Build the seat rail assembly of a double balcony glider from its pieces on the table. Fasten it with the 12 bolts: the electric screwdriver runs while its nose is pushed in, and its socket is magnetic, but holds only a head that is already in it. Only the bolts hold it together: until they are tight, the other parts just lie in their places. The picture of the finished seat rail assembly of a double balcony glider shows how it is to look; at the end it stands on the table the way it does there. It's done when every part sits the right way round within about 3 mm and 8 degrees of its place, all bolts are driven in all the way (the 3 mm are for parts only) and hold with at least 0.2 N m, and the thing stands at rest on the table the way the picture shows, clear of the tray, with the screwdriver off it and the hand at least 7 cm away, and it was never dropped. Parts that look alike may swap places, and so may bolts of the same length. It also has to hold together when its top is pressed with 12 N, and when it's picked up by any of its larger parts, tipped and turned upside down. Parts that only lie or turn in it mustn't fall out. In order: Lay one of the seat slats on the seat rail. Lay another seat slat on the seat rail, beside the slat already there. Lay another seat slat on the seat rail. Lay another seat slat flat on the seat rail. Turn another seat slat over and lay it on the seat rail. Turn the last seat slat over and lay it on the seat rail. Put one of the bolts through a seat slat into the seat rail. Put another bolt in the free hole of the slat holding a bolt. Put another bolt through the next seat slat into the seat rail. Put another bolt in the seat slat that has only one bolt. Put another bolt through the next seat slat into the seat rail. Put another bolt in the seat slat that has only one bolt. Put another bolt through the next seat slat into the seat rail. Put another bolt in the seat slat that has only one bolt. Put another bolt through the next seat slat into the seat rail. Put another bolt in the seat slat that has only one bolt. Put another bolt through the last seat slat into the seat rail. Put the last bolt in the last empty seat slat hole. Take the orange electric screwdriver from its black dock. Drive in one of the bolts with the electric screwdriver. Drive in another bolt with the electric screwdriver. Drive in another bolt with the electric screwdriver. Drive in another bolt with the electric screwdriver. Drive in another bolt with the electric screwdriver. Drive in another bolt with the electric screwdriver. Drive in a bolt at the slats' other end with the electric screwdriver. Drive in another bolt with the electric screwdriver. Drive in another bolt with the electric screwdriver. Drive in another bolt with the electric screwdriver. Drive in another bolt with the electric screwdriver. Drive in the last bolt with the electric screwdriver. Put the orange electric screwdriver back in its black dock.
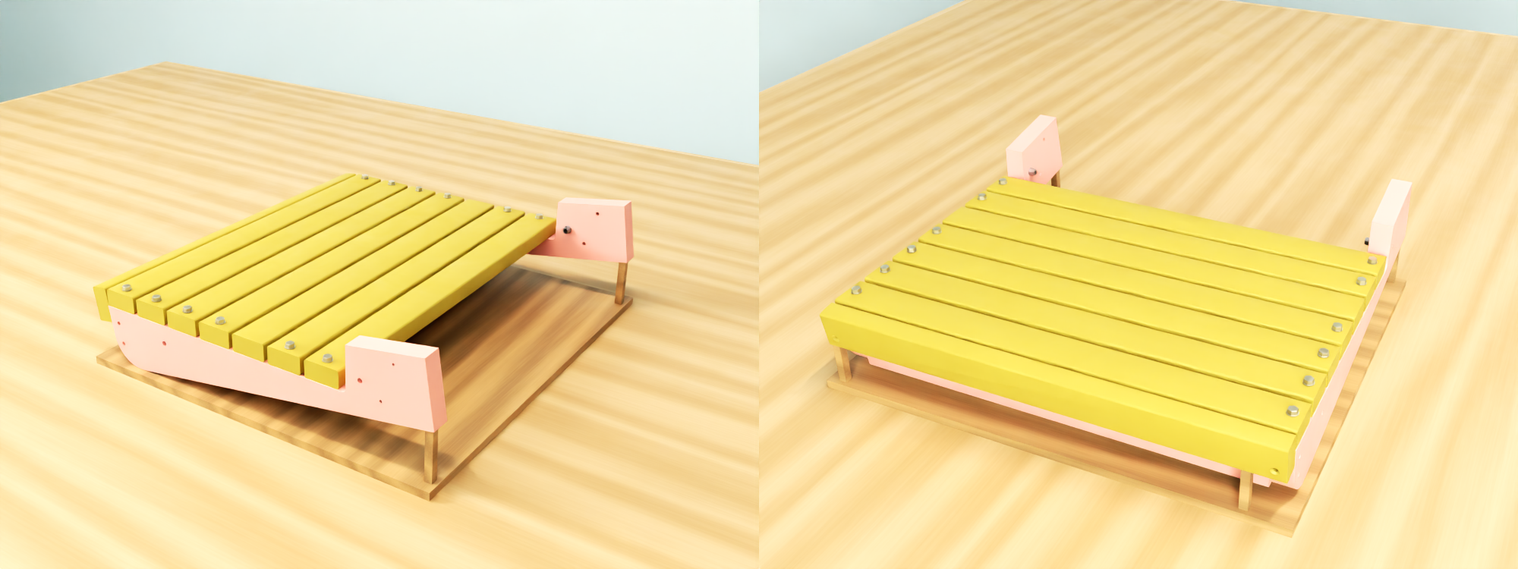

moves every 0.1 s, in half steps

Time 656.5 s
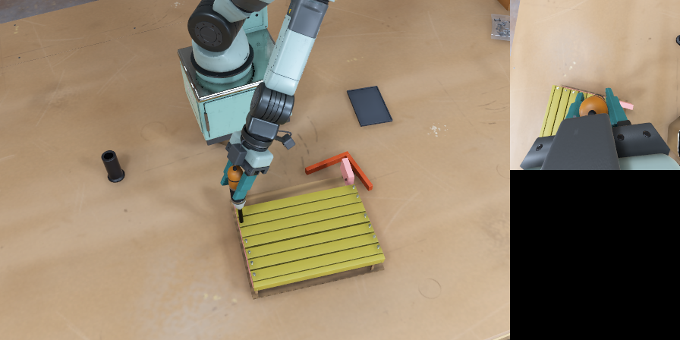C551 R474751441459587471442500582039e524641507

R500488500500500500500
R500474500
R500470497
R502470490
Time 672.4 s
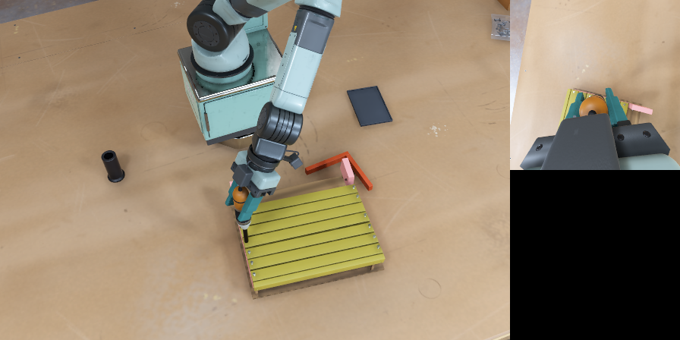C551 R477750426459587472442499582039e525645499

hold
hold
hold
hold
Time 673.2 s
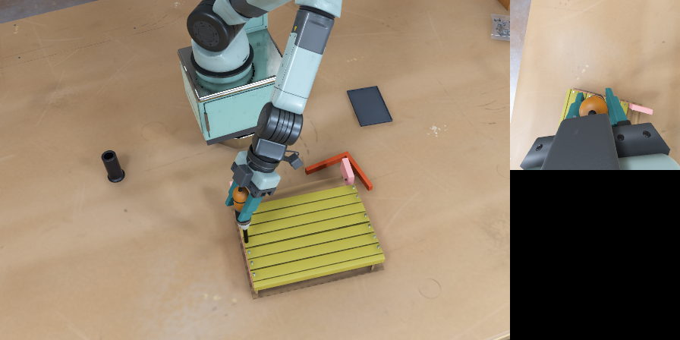C551 R478750426459587472442499582039e525645499

R500508500
hold
hold
hold
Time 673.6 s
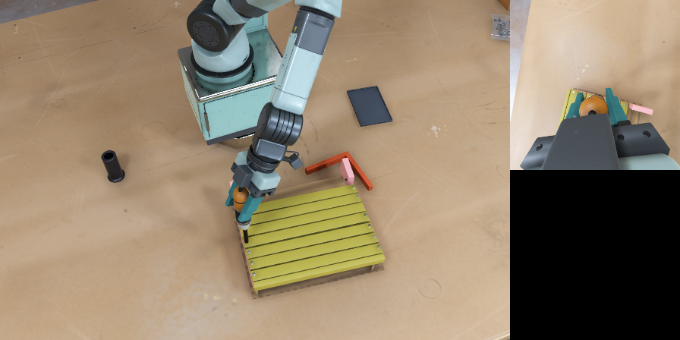C551 R478750426459587472442499582039e525645499

hold
R500508500
hold
hold
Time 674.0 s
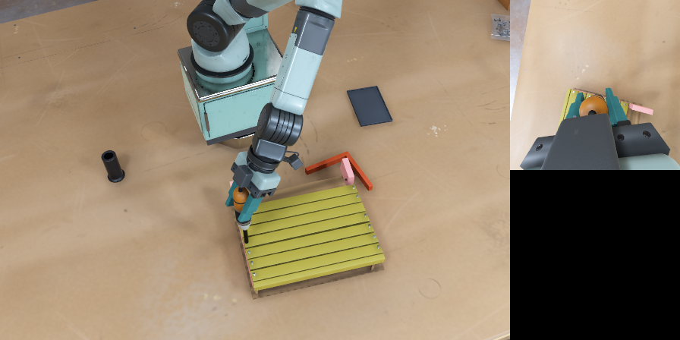C551 R478750426459587472442499582039e525646499

hold
hold
R500508500
hold
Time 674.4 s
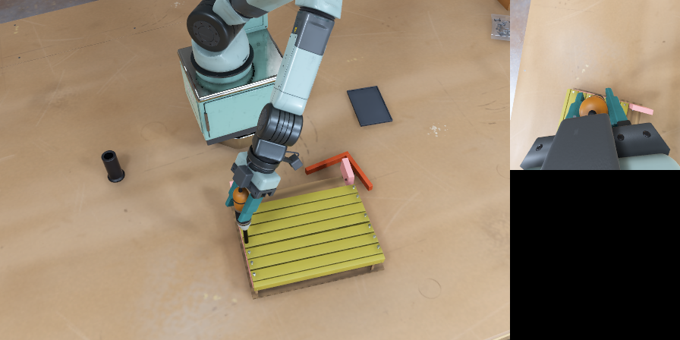C551 R478751426459587472442499582039e525646499

hold
hold
hold
R500508500
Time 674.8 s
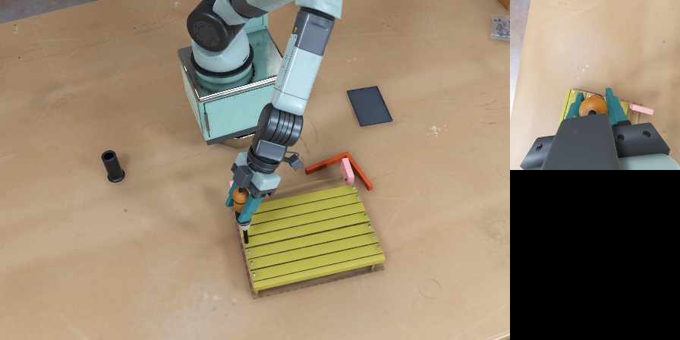C551 R478751426459587472442499582039e525646499

hold
hold
hold
R500508500
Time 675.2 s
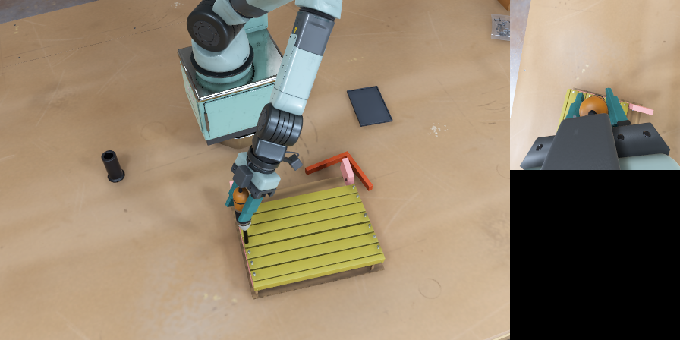C551 R478751426459587472442499582039e525646499

hold
hold
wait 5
R500506500
R500492500
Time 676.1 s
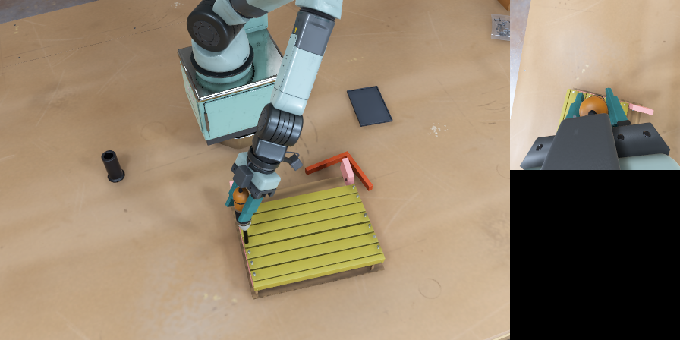C551 R478751426459587472442499582039e525646499

R502474499
R502468493
R503468487
R504482476
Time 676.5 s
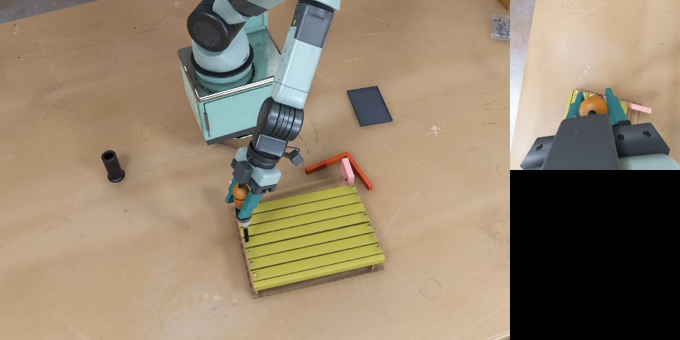C551 R478745425459587472442500582039e524643501

R506492466
R506500469
R506506482
R502506493
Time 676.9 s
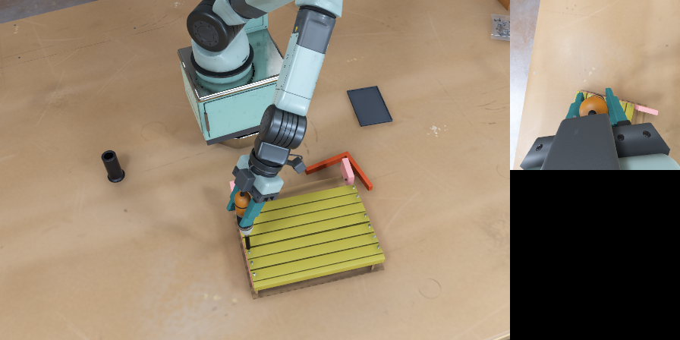C551 R479745419459587472442499582039e524646498

hold
hold
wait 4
R502498499
hold
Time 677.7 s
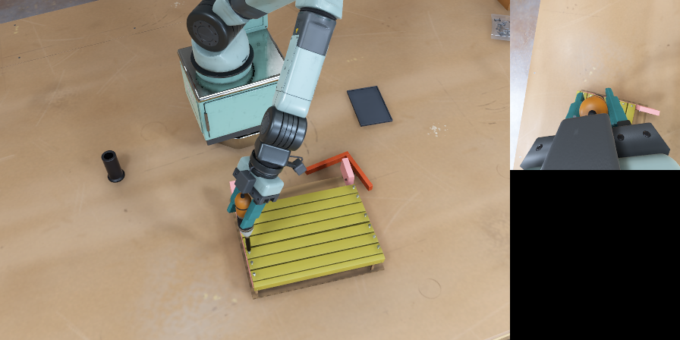C551 R479746419459587471442500582039e524646497

R500498500
hold
hold
R500502500
R500506500
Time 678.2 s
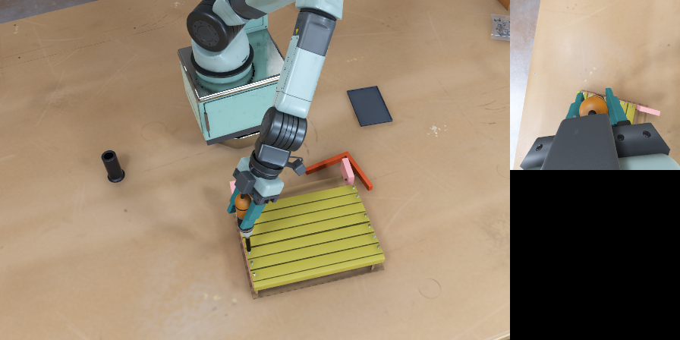C551 R479746419459587471442500582039e524646497

R500510500
R500510500
R500508500
R500510500
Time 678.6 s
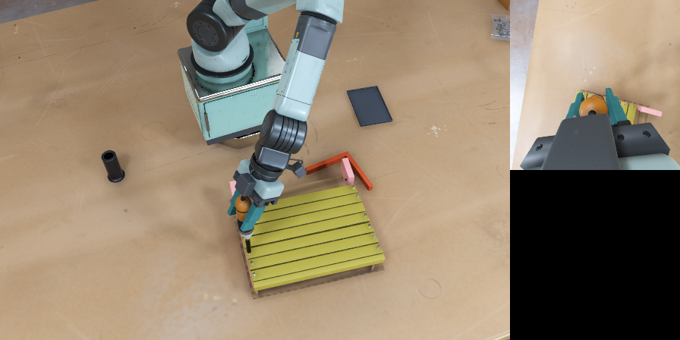C551 R479748418459587471442500582039e525647496

hold
hold
R501506502
hold
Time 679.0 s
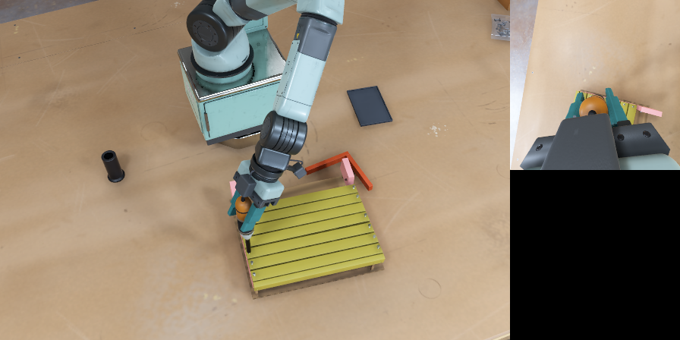C551 R479749419459587472442499582039e525648496

R500508500
R500508500
hold
hold
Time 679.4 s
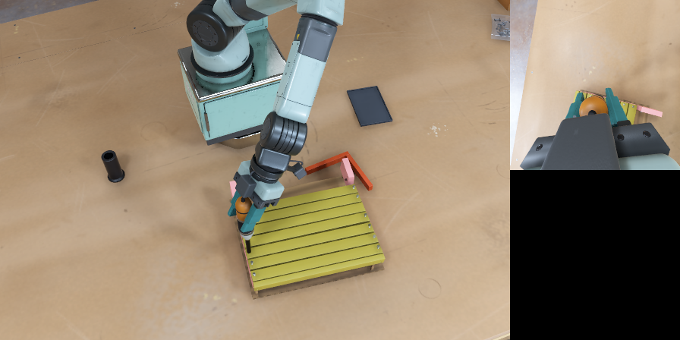C551 R479749419459587472442499582039e525648496

R500508500
hold
hold
hold
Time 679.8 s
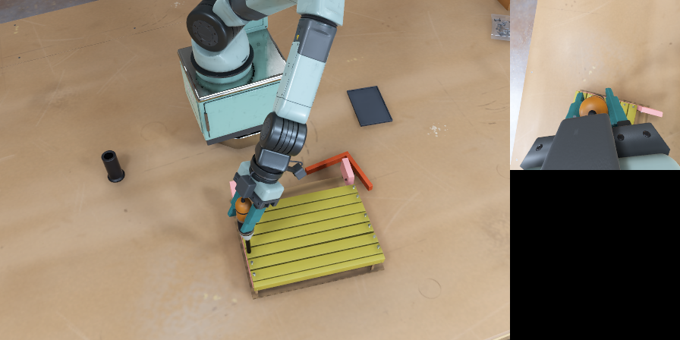C551 R479749419459587472442499582039e525648495

R500508500
hold
hold
R501508502
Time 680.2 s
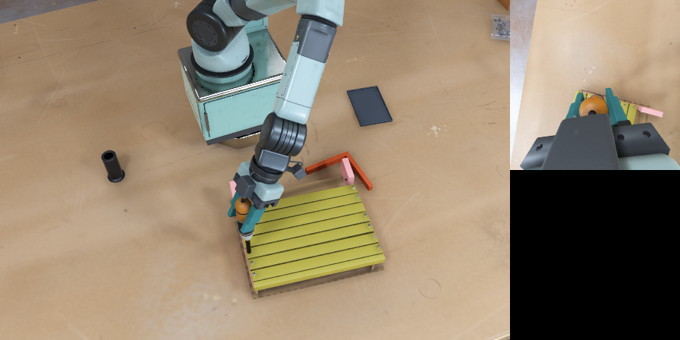C551 R479750419459587472442499582039e525648495

hold
hold
hold
R500506500
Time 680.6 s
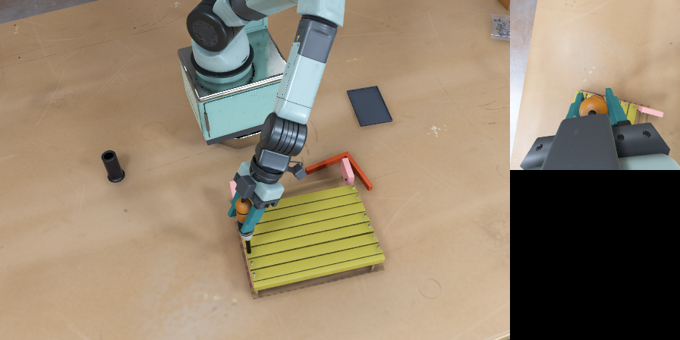C551 R479750419459587472442499582039e525648495

Re493498495
hold
R500506500
R500508500
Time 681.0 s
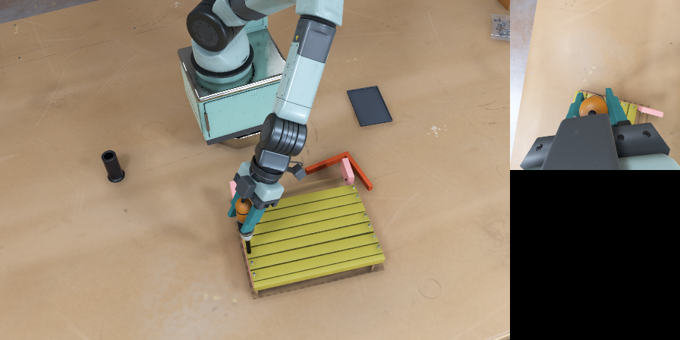C551 R479750419459587472442499582039e524648495

hold
hold
hold
R500508500
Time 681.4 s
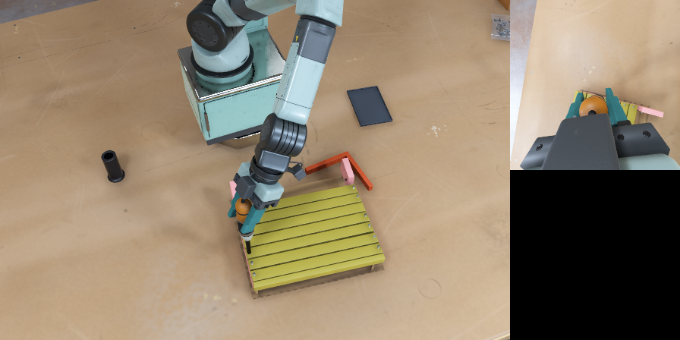C551 R479750419459587472442499582039e524648495

hold
R500508500
hold
hold
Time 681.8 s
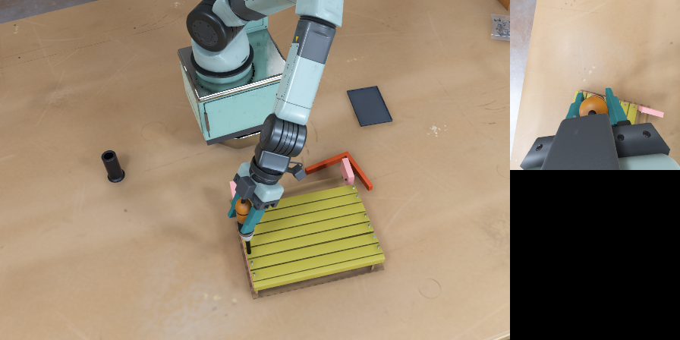C551 R479750419459587472442499582039e524648495

R500508500
hold
R500508500
hold
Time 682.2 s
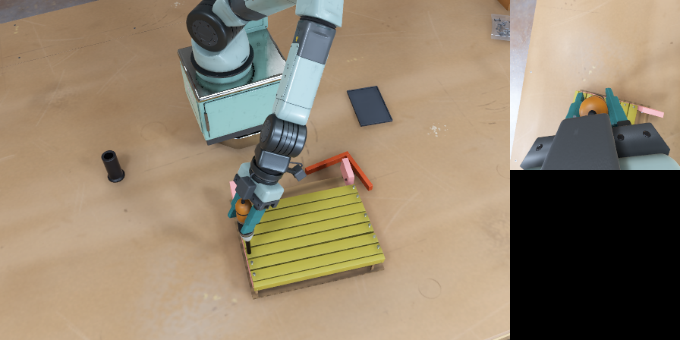C551 R479750419459587472442499582039e524648495

R501508502
hold
R500508500
hold
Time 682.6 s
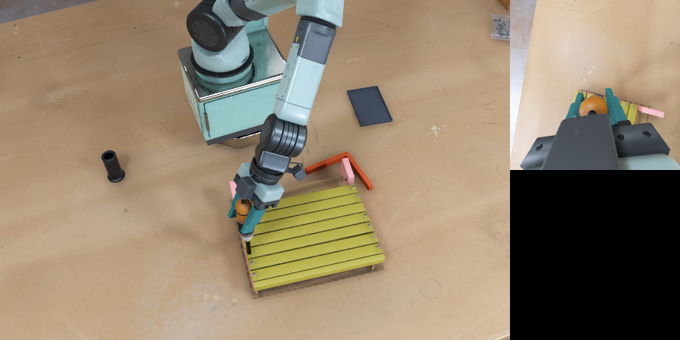C551 R479751419459587472442499582039e524648495

R500508500
hold
hold
R500508500
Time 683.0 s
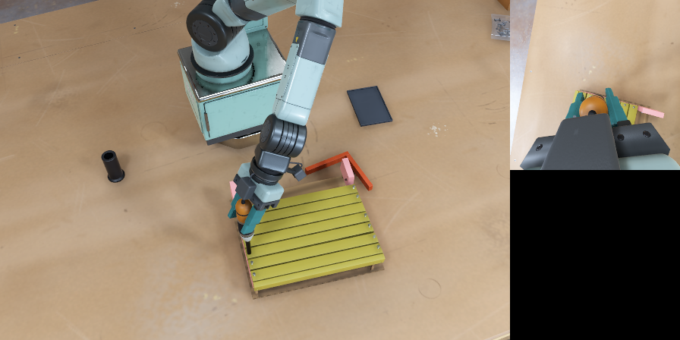C551 R479751419459587471441499581039e524648494

hold
R500510500
hold
hold
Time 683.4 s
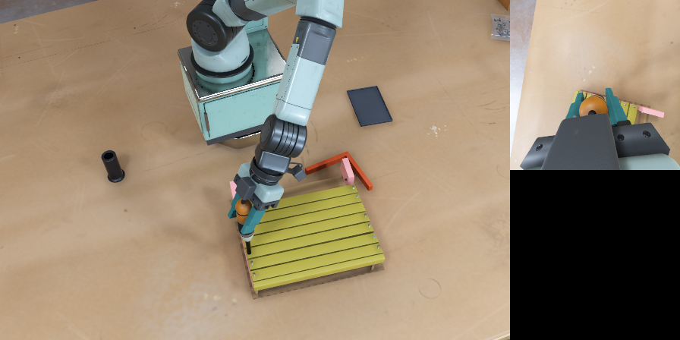C551 R479751419459587472442499582039e524648494

hold
hold
hold
hold
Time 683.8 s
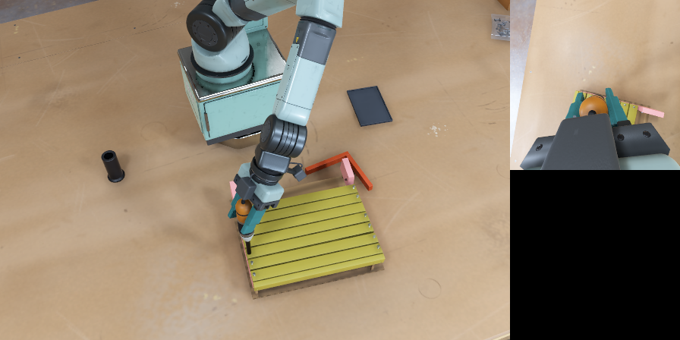C551 R479751419459587472442499582039e524648494

hold
R500506500
R500490500
R502472499500500500500
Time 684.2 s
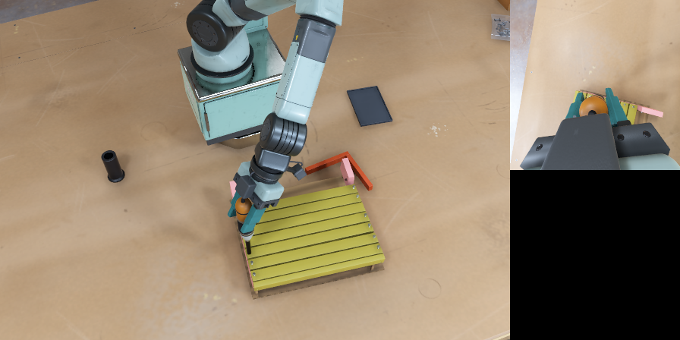C551 R479749419459587472442499582039e524648495

R502468493
R503470485
R506482472
R508492465
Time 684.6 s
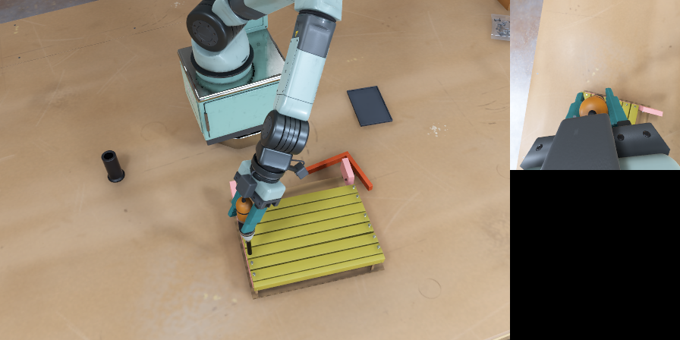C551 R480744414459587472442499582039e523646495

R507504474
R504508483
hold
hold
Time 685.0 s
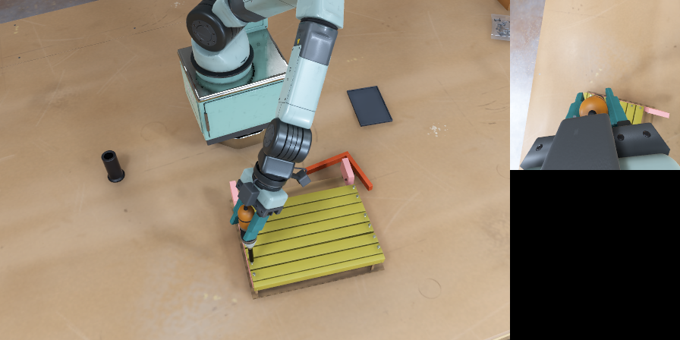C551 R481746411459587472442499582039e523649492

hold
hold
hold
hold
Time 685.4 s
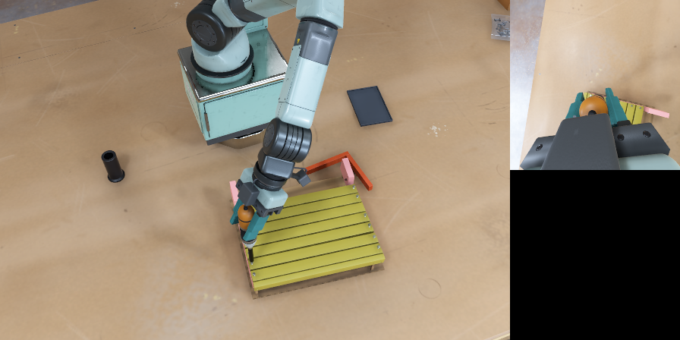C551 R481746411459587472442499582039e523649493

hold
hold
hold
hold
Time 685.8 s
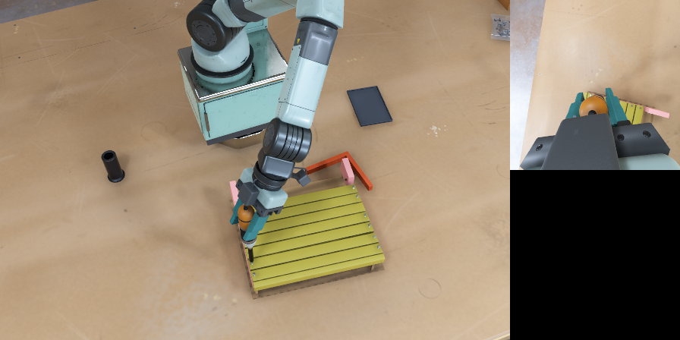C551 R481746411459587472442499582039e523649493

hold
hold
R500502500
R502506499
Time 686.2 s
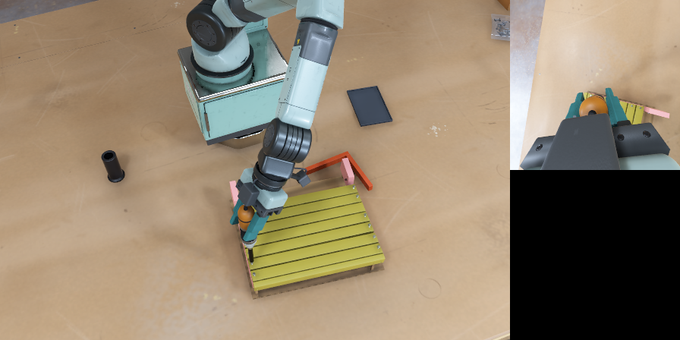C551 R481746411459587472442499582039e523649492

R502510499
R500510500
R500510500
R500510500
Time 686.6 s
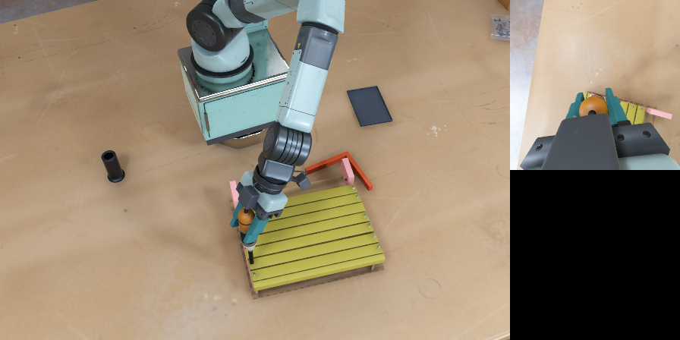C551 R481748411459587472442499582039e524650491

R500510500
R500510500
hold
hold
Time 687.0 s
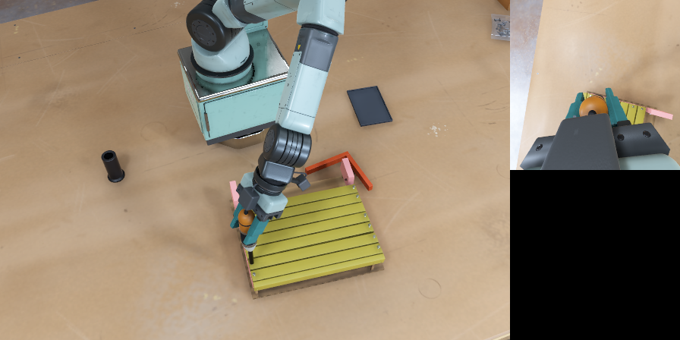C551 R481749411459587472442499582039e524650491

hold
R501508502
hold
R501508502
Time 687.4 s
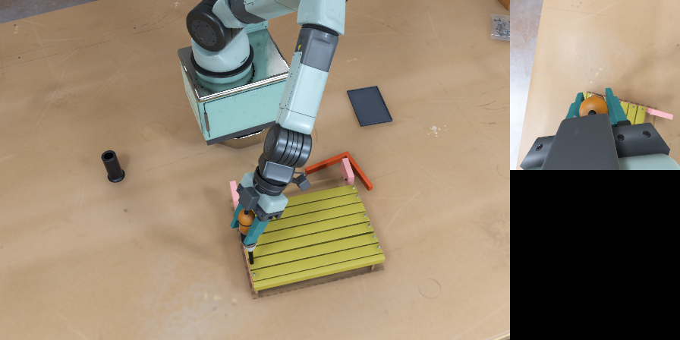C551 R481749411459587472442499582039e524651491

R500508500
hold
R500508500
hold
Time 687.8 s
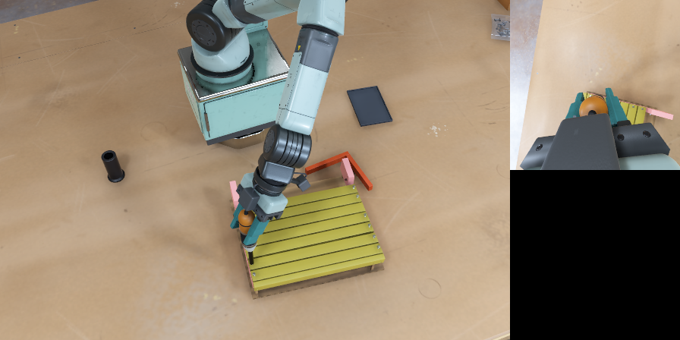C551 R481749411459587472442499582039e524651491

R501510502
hold
hold
R500508500
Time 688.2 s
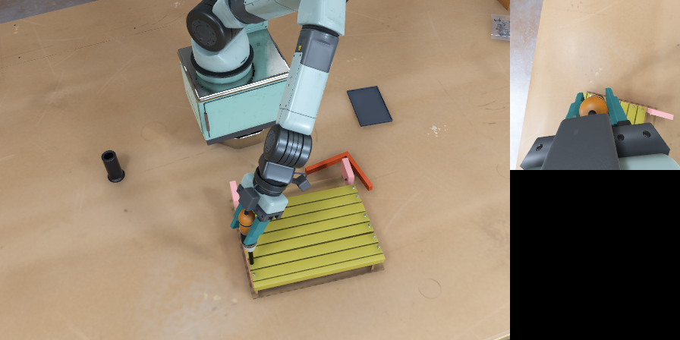C551 R481750411459587472442499582039e524651491

hold
hold
hold
hold
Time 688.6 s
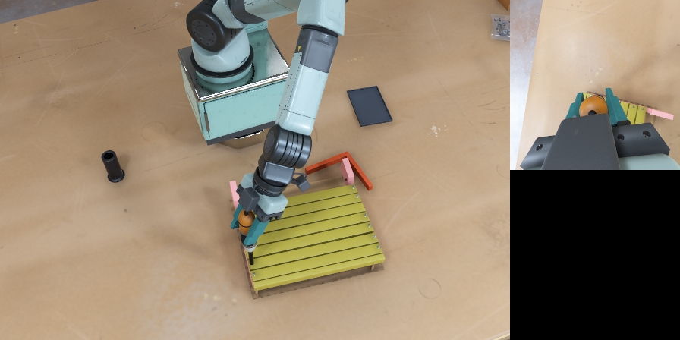C551 R481750411459587472442499582039e524651491

hold
Re493496495
hold
R500508500
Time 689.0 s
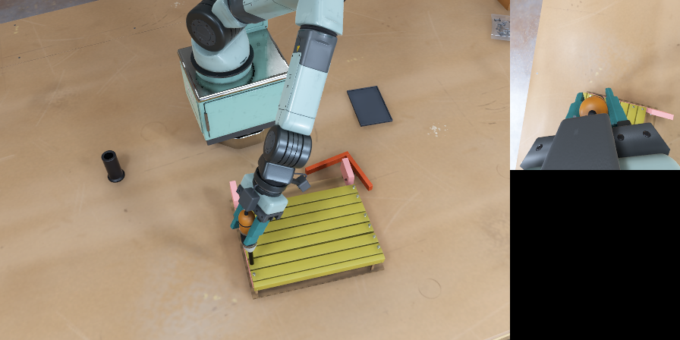C551 R481750411459587472442499582039e523650490

hold
R501508502
hold
R500508500
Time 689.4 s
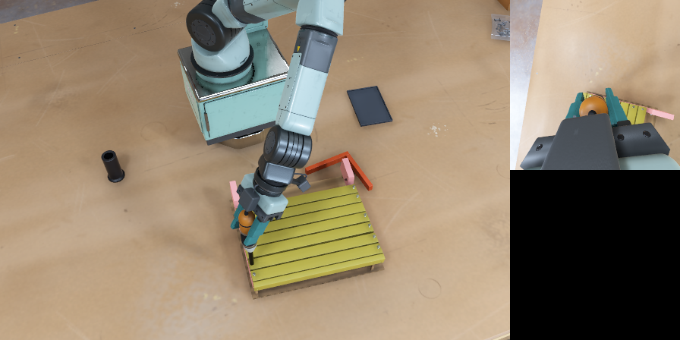C551 R481750411459587472442499582039e523650490

R500510500
hold
hold
hold
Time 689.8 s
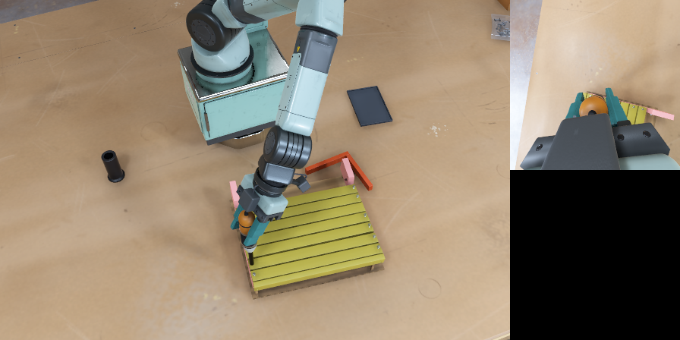C551 R481750411459587472442499582039e523650490

hold
hold
hold
hold
